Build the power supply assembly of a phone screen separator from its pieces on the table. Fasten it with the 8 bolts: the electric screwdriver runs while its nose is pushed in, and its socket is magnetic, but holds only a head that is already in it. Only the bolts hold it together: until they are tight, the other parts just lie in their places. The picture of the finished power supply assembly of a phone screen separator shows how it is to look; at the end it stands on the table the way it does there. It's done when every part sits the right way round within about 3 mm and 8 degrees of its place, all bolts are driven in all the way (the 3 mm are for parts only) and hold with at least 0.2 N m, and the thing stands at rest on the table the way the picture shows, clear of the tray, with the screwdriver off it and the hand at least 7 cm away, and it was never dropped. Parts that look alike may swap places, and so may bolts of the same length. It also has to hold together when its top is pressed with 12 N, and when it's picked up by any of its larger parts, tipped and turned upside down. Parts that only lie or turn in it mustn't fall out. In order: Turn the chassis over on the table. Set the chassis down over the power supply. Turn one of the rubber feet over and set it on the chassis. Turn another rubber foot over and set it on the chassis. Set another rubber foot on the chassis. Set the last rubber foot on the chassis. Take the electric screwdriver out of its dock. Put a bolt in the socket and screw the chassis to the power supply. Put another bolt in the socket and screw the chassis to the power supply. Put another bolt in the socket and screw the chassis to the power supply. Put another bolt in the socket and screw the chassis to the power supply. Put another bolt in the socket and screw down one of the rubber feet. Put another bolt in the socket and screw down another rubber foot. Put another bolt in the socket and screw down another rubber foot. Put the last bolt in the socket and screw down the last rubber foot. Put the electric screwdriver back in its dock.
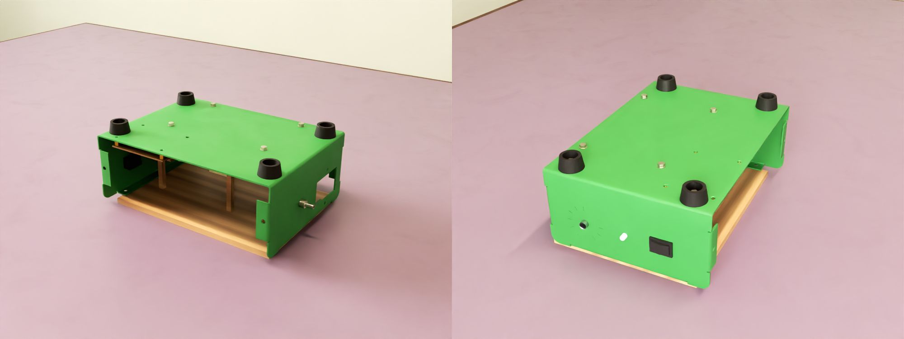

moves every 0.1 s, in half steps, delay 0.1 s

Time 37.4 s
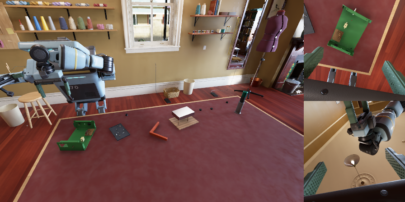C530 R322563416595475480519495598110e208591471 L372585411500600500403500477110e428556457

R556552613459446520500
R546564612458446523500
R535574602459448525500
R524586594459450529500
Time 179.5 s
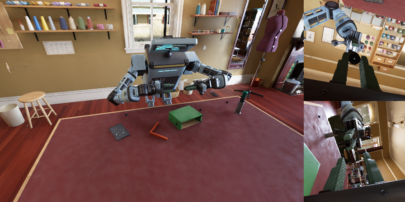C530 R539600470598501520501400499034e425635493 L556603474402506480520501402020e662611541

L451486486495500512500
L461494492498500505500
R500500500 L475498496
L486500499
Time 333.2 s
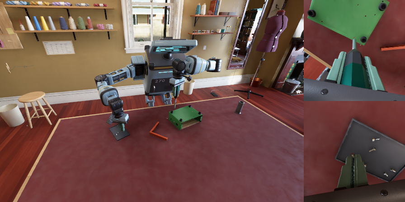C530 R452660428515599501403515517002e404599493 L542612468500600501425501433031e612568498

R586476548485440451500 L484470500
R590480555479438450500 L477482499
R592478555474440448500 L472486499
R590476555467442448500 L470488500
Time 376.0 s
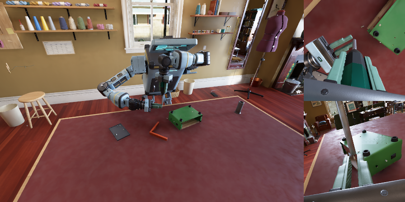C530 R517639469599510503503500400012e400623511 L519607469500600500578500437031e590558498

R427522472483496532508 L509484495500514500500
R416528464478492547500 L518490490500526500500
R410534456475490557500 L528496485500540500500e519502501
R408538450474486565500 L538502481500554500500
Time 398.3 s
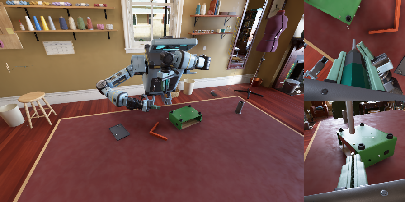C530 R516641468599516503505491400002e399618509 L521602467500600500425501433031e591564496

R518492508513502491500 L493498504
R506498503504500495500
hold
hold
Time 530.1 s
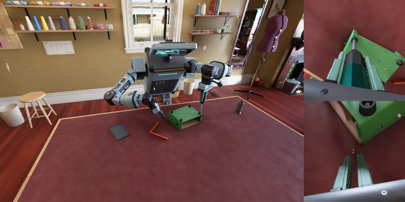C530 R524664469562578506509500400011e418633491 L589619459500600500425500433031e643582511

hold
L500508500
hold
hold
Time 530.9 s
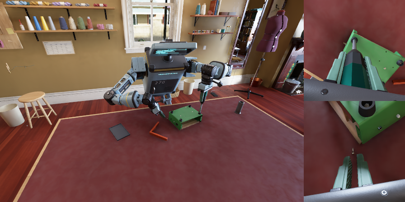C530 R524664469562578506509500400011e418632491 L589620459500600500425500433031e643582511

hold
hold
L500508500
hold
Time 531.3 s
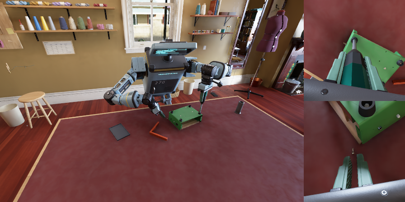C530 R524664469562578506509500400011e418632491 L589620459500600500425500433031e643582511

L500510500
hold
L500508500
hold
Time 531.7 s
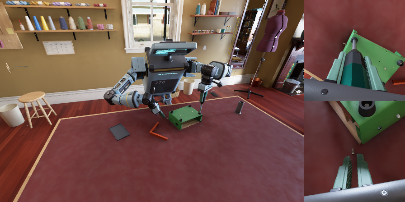C530 R524664469562578506509500400011e418632491 L589620459500600500425500433031e643582511

L500508500
hold
hold
hold
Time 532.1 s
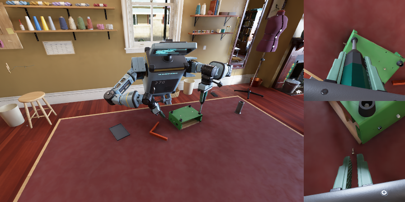C530 R524664469562578506509500400011e418632491 L589620459500600500426500433031e643582511

hold
hold
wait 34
R503502501500502500500 L500506500
R507504501500504500500 L500502500
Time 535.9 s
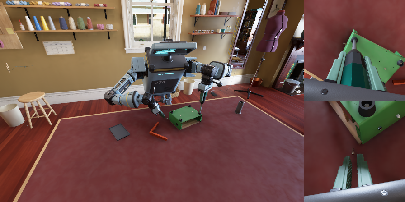C530 R524664469562579505509500400011e418633491 L589620459500600500425500433031e643582511

R510508501500506500500 L500496500
R514510504500508500500 L500488500
R515510506500508500500 L500476500e497474504
R512510505500506500500 L501458502
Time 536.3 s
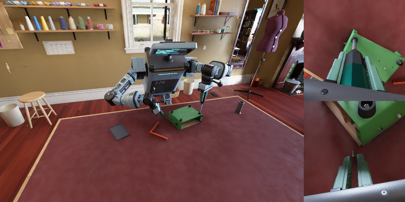C530 R526666470562578503505500400011e419634491 L589619459500600501425501433031e643582511

R509508504 L500456500e494462506
R509506500 L499464498e492460507
R509504500 L501474497
R507502501
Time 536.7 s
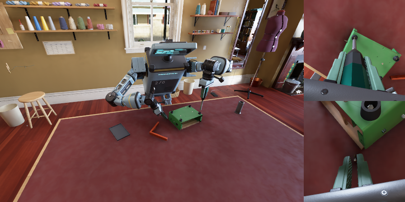C530 R529668470562579501502500400011e421636490 L589611459500600501425501433031e641574512

R505502502
R502502499
R500502500
hold
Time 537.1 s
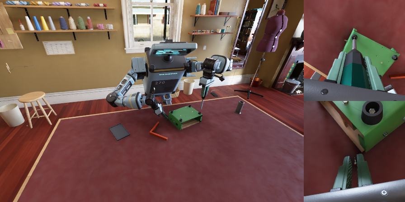C530 R530668470562578501502500400011e422637490 L589610459500600501425500433031e641573512

R500500500500500500497
hold
R500500500500500500497
hold
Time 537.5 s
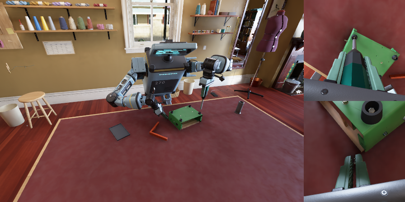C530 R530668471562579501502500400007e422637490 L589610459500600501425500433031e641573512

hold
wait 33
R496500500
R488498500
R481498499
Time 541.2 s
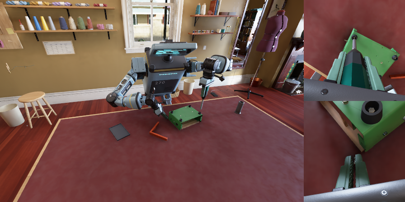C530 R529668471562579501502500400006e422637490 L589610459500600501425500433031e641573512

R475496500
R471496502499496503500
R470496503498488505500
R472498507498474508500
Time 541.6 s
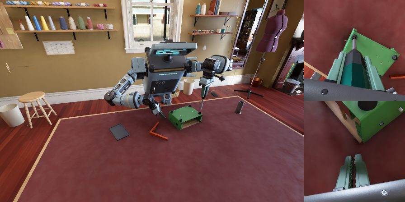C530 R523668471561579502504500400006e416633492 L589610459500600501425500433031e641573512

R473500508497460511500
R472500511497452511500
R471500514498448508500
R472502515501444506500
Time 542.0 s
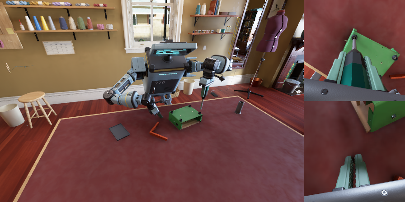C530 R517667473552584518534498406006e417630490 L589610459500600501425501433031e641573512

R471500514502444504500
R473498513504446500500
R474500514506446499500
R474500514507446496500
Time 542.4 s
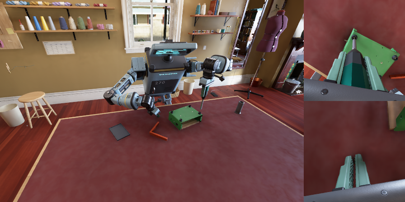C530 R511667476539584539570501428006e421630486 L589610459500600501425501433031e641573512

R474500514508450493500e517496489
R479502512508460493500
R486502508506474494500
R493504504505486497500
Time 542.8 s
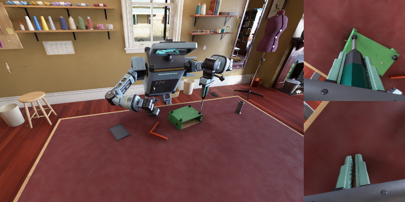C530 R506667478527580553589501453006e423629485 L589610459500600501425500433031e641572512

R496504502
hold
R500502500498500501506
R500500500
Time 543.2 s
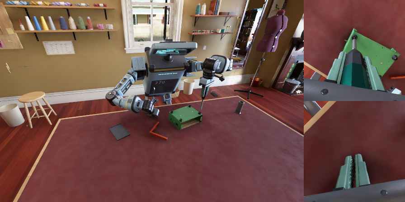C530 R505668479525579557591500459007e424630484 L589610459500600501425501433031e641572512

hold
R500490500
R500482500500502500500
R498478501502512508500
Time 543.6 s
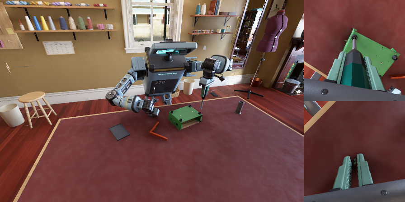C530 R505667479525579556591500459012e423629484 L589610459500600501425500433031e641572512

R498478501503524519497
R500484500501542531507
R501494502503556542500
R501498502505566545500
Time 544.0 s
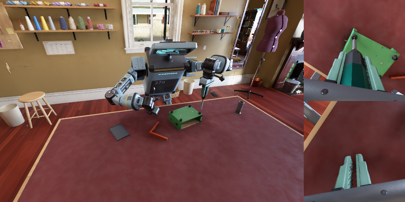C530 R505663479523583551577516439009e423626483 L589610459500600501425500433031e641572512

R501498502503572546500
R501498502502574545500
R502498504501576543500
R501498502500578541500e501482490
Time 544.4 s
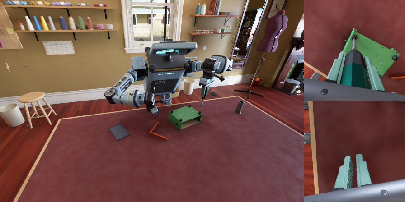C530 R505663479519589542525537410009e423624482 L589610459500600501425501433031e641572512

R500500500499578539500
R500500500497580536500
R501498502496580534500
R501498502497580531500
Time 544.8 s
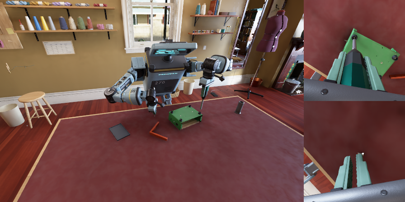C530 R505663480514594530460533414009e424621480 L589610459500600501425500433031e641573512

R501498502495582528500
R501498502491582525500
R501498502492582523500
R500498500491584521500
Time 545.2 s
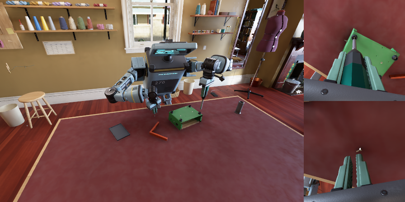C530 R506662480510598520417519448009e425621479 L589610459500600501425500433031e641573512

R500498500490584519500e514496492
R501500502489584517500
R501502502489580513500
R501508502491562509500
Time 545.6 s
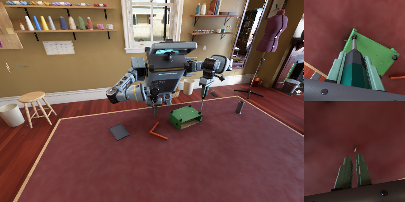C530 R506662480504600508400504507009e428620477 L589610459500600501425500433031e641572512

R500512500494542506500
R500514500496522502500
R500510500
R500506500
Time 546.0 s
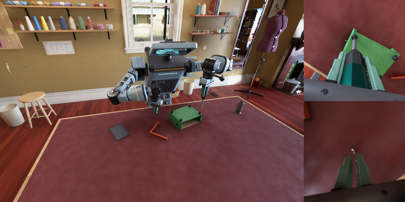C530 R506664480501600502409501541009e429623478 L589610459500600501425501433031e641572512

R500502500500500500500
hold
hold
hold
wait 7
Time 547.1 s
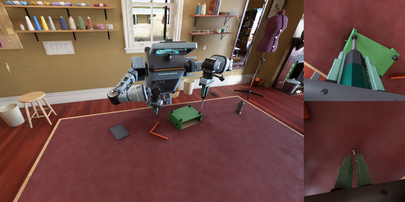C530 R506665480501600502409501541009e429623478 L589610459500600501425500433031e641572512

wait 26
R500504500500502500500
R500510500
R498514501500504500500
R498516501
R500514500498504501500
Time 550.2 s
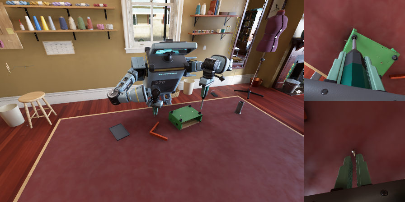C530 R506667480501600502410501543009e429625478 L589610459500600501425500433031e641572512

R502512499
R501508502
R500506500
R500506500
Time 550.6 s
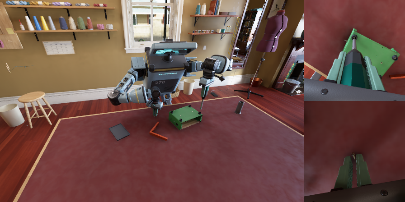C530 R506669480501600501410500544009e429626479 L589610459500600501425500433031e641572512

hold
R498502501
R498502501502500499497
hold
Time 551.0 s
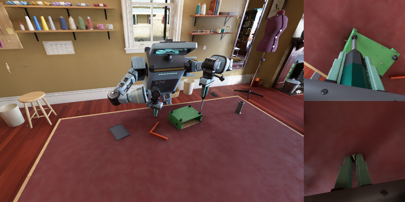C530 R506670480501600501410501544009e429626479 L589610459500600501425500433031e641572512

hold
R500502500500500500497
hold
hold
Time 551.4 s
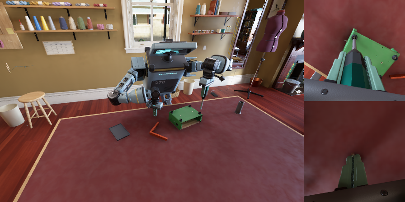C530 R506670480501600501410500544001e429626479 L589610459500600501425500433031e641572512

hold
hold
R502502499500500500507
hold
hold
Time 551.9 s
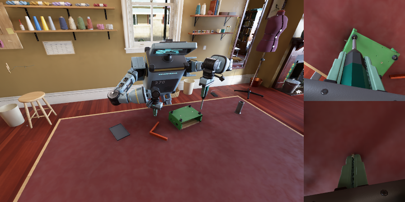C530 R506670480501600501410500544002e429626479 L589610459500600501425500433031e641572512

L500498500
hold
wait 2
R502502499499500498507
L500498500
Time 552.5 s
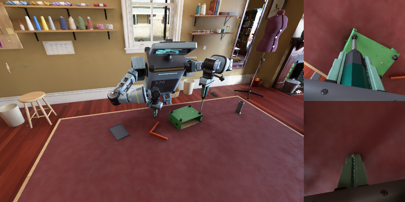C530 R506670480501600501410500544002e429626479 L589610459500600501425500433031e641572512

R502502499500500500500
hold
hold
hold
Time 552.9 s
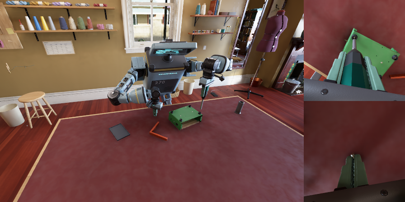C530 R506670480501600501410500544002e429626479 L589610459500600501425500433031e641572512

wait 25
R500500500 L498498501
R500494500 L489498501
R500484500 L479496503
R501472497500496496500 L466492505
R503466496500488491500e487478498 L455490509
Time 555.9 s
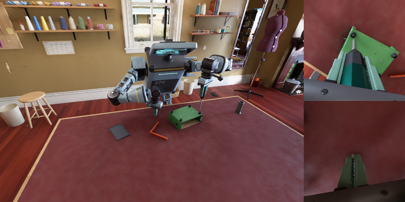C530 R506668480502600501410501544002e429625479 L586610459500600501425501433031e640572512

R506464494498474480500 L441492510
R512464493497460470500 L434492509
R516470491492448461500 L431492508
R519476489487440455500 L431492508
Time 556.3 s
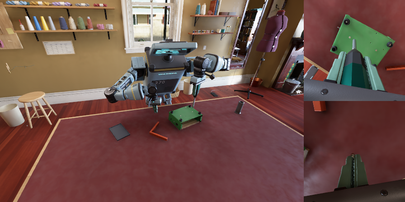C530 R508660479519598501404518521002e423621480 L573608461500600501425501433031e633570507

R519478489477436451500 L431490508e453482480
R519476489471438447500 L432490510
R518474488467440448500 L430492509
R517476486462444448500 L431494508
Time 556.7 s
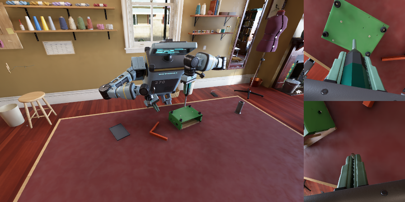C530 R513654476556583502423553465002e408619493 L556606463500600501425501433031e620567502

R516476487459450450500 L434492509
R514476488456456453500 L439492509
R512476489455464456500 L443492509
R512478489454470459500 L445490508
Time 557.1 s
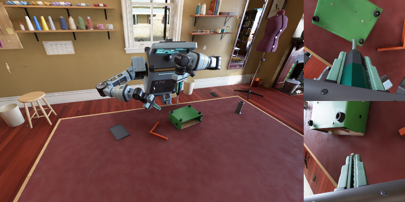C530 R516648473581558503462556426002e400618502 L542605465500600501426501433031e609565499

R512478489453472460500e490526528 L446490505
R510478490450474459500e500554534 L444492506e448488497
R510478492447478458500e512582543 L442494507
R510478492447482458500 L445492508
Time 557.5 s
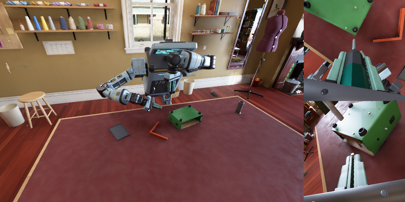C530 R518643471595532503492531405002e400629510 L529604466500600501426501433031e598563498

R507478492451488461500 L450492509
R505482493460492469500 L461494508
R504490495473496480500 L473496506
R504496498485498490500 L488496502
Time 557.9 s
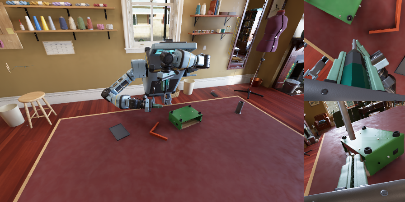C530 R519640469599510503502502400002e405642516 L520603468500600500425501433031e590562498

hold
hold
hold
hold
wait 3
